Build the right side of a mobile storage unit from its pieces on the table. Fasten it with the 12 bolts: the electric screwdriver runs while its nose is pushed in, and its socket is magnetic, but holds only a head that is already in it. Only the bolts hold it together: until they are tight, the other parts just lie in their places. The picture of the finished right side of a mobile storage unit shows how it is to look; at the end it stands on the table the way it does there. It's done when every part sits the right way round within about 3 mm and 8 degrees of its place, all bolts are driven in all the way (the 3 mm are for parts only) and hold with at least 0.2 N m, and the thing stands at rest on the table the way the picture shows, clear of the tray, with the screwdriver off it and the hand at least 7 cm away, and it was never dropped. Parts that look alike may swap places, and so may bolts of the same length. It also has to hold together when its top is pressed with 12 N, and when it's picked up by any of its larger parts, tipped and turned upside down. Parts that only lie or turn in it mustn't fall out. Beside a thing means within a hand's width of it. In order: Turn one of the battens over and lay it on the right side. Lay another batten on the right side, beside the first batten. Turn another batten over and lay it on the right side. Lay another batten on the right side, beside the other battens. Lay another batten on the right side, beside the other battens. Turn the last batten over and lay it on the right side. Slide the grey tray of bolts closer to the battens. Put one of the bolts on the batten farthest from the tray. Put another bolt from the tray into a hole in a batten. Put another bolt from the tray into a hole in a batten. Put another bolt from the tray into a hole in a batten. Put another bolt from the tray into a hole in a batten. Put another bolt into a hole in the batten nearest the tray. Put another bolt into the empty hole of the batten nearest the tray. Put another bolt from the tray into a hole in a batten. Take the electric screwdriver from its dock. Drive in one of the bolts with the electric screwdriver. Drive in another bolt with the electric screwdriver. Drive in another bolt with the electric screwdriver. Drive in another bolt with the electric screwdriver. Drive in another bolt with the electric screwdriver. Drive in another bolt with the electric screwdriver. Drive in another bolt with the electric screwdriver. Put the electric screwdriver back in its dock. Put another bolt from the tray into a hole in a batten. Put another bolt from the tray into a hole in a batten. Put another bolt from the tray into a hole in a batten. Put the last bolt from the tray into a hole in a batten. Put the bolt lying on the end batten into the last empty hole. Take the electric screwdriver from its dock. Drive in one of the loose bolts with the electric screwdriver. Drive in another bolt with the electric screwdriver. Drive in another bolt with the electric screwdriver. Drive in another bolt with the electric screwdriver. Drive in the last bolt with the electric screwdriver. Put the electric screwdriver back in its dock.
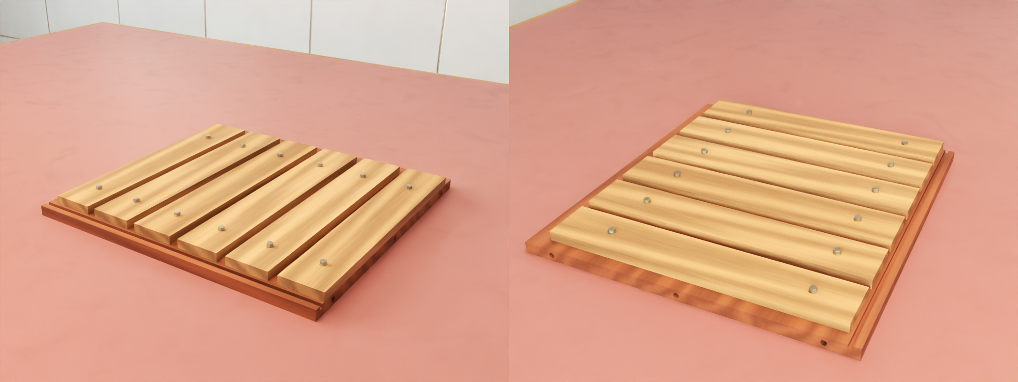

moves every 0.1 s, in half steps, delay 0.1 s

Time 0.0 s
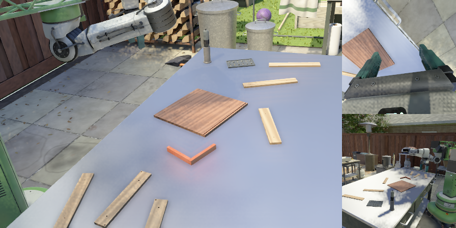C530 R447633634501600501451500587094e481584560

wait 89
B500503497
B499508490
B497514481
B496521473
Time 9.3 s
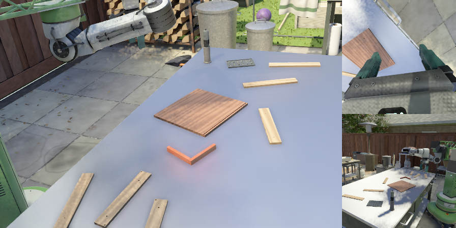C530 R448633634501600501452500588094e481584559

B496527465
B495533458
B494538451
B494543444
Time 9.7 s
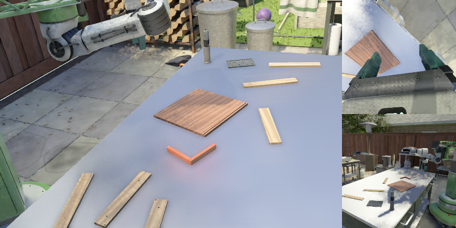C530 R450633629501600501461500592094e476584551

B494548438
B493552434
B493554430
B493556427
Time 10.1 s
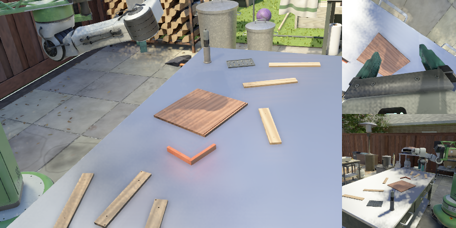C530 R454633621501600500479500598094e465584539

B493558426
B493559425
B493558425
B493557426
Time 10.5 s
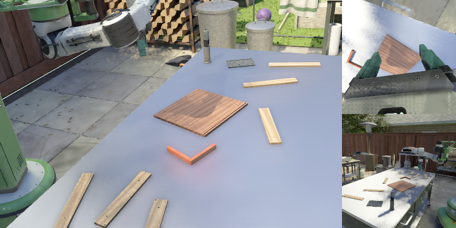C530 R457633609501600500501500600094e448584527

B493556429
B493553432
B493549436
B494545441
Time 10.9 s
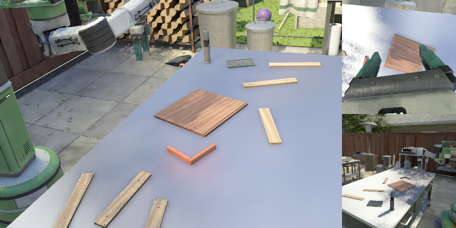C530 R457633598501600500523500597094e431584520

B495541447
B495536454
B495530461
B496524469
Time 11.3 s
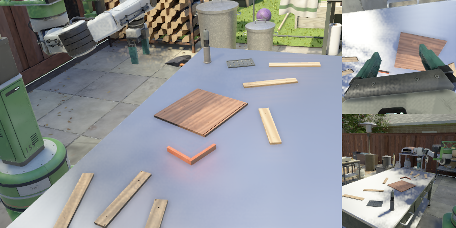C530 R455633589501600500539500592094e417584516

B497518478
B498511486
hold
hold
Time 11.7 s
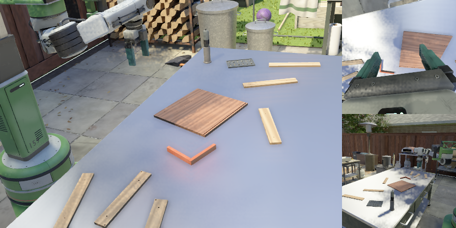C530 R454633586501600500545500589094e410584516

hold
hold
hold
hold
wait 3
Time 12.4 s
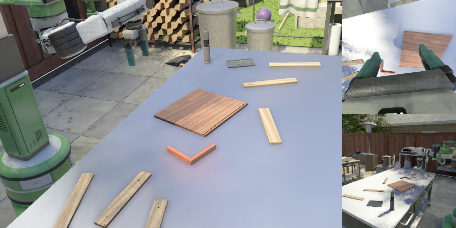C530 R454633586501600500546500589094e410584516

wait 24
R500498500
R500490500
R500476500e500476500
R500460500e500458500
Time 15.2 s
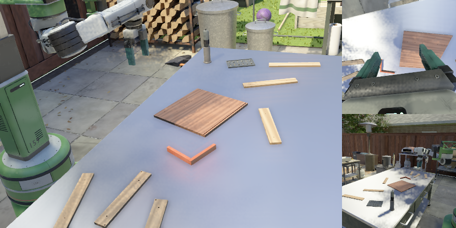C530 R454632586501600500546500589094e410584516

R500448500e502446499
R498448501e502446499
R498452501e502452499
R500464500
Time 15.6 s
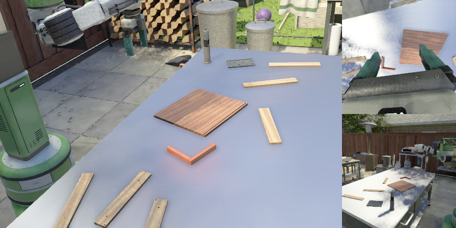C530 R454622586501600500546500589094e410574516

R500482500e502482499
hold
hold
hold
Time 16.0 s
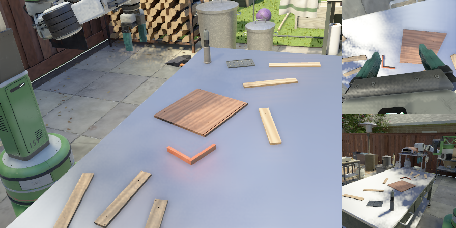C530 R454618586501600500545500589094e410569516

hold
hold
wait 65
R500500500500504500500
R501504497500512500500
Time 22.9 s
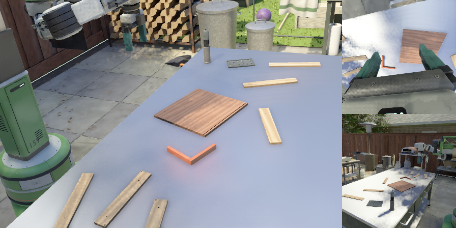C530 R454618586501600500546500589094e410569516

R500510496500526500500
R499516494501542502500
R500520491501552502468
R499524489503558501500
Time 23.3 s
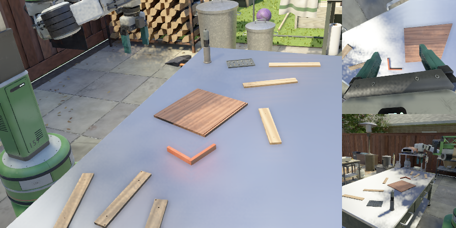C530 R454621585500600500565500576094e409569516

R499524489503562501500
R499524489503564501500
R500524491503562501500
R500524491503562501500
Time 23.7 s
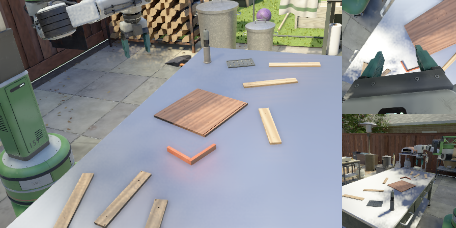C530 R454626582500600502591500540073e406569514

R499524489503562501500
R502524490502562499500
R502524490502564499500
R502524490502564499500
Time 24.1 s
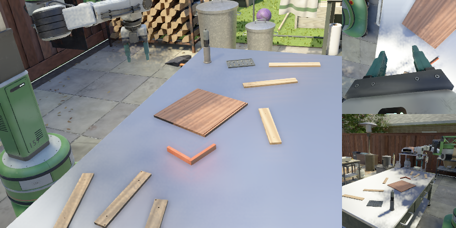C530 R454631580501600504600499496062e403569513

R501524488502562499500
R501524488502562499500
R501522488502562499500
R501522488502562499500
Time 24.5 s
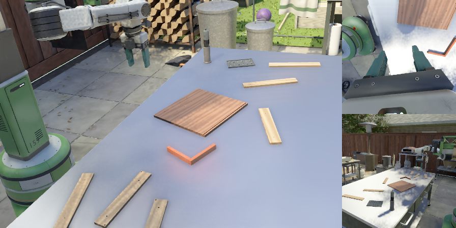C530 R454637578503600504588500452062e400569512

R501524488502562499500
R502524490501564497500
R503524487503564496500
R501524484503562496500
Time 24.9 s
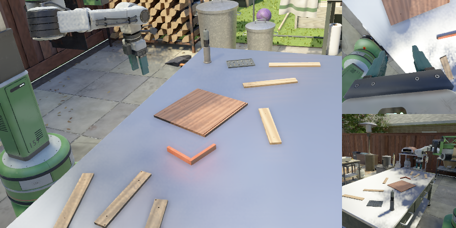C530 R455642575506600503557499418062e398569511

R501526479502562495500
R503526479501562493500
R504526473501562493500
R504526469500562491500
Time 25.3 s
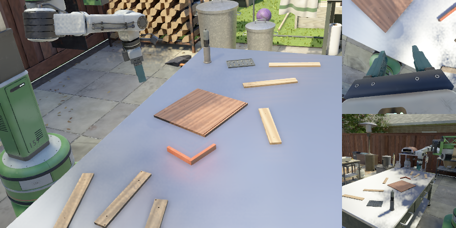C530 R455647571511599501516499401062e395569510

R504528464499562489500
R504530460498562487500
R503532453496562488500
R503532449495562487500
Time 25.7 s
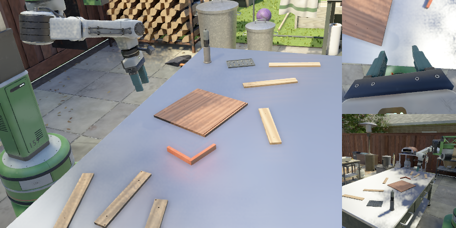C530 R456654563518598494471499404062e392571509

R504532442493560486500
R504534437489560483500
R503534431486560485500
R502532425484560486500
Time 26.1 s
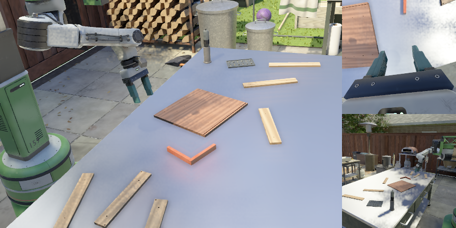C530 R457661550522595479433500426062e390574508

R501534419479558486500
R501536414478556487500
R499536411474556489500
R499534406472556489500
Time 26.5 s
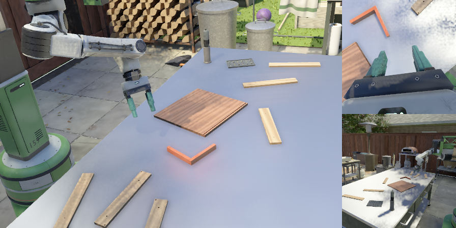C530 R457668533518589458408500460062e391581507

R497534405471556492500
R494536404471556497500
R494536404469556500500
R495538406471556504500
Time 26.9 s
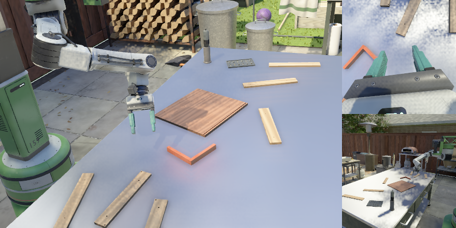C530 R456676513500577437400500500062e396589508

R492540410471556506500
R493542416474552506500
R494544431478544509500
R493544452484532508500
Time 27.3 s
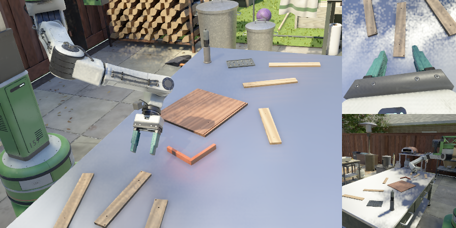C530 R455685495471563428407500538062e406601512

R495542473491520505500
R498534487496510502500
R500522496
hold
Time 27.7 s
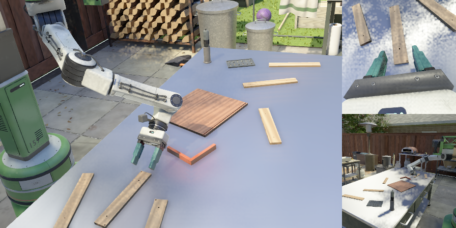C530 R454693489459558429413500550062e413610517

hold
hold
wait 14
R500500500
R501510502
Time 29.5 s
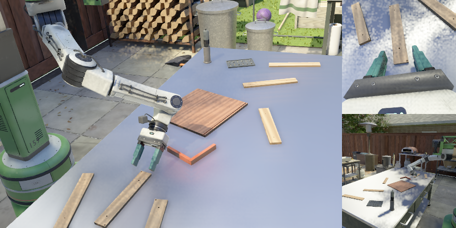C530 R454693489460558429413500550062e413611517

R501526502
R501532502
R500528500
R500516500
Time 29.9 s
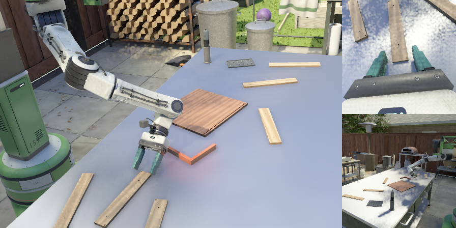C530 R455699490459558429413500550062e414614519

R500506500
hold
R500500500500500500476
hold
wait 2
